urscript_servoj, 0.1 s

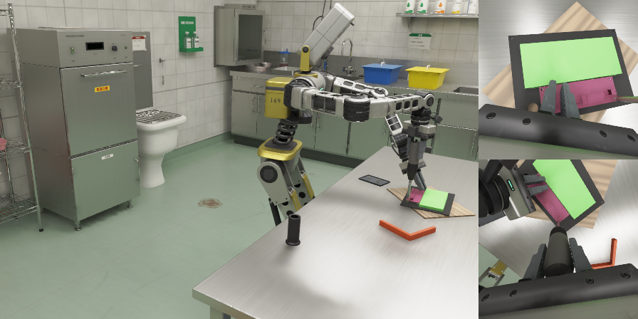R joints 89 35 -85 81 -92 94 -8, 520 -184 967, 0 0 -100, 81 -59 0, 38. L joints 81 0 -117 64 -119 37 57, 572 -80 803, 50 -29 -82, -50 -87 0, 10. Torso joints 408. Base. Camera 437 -1879 1443, -33 89 -31, 93 36 2
servoj([1.5513, 0.6118, -1.4913, 1.4176, -1.5995, 1.6346, -0.1359]) # right
rq_move(168) # right
servoj([1.4172, -0.0023, -2.0371, 1.1128, -2.0804, 0.6432, 0.9968]) # left
rq_move(233) # left
set_torso([0.408])
set_base([0.000, 0.000, 0.0000])

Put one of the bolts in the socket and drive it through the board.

servoj([1.5596, 0.6123, -1.4869, 1.4192, -1.5945, 1.6444, -0.1343]) # right
rq_move(191) # right
servoj([1.4181, -0.0008, -2.0367, 1.1154, -2.0800, 0.6430, 0.9969]) # left
rq_move(232) # left
set_base([0.000, 0.000, -0.0002])
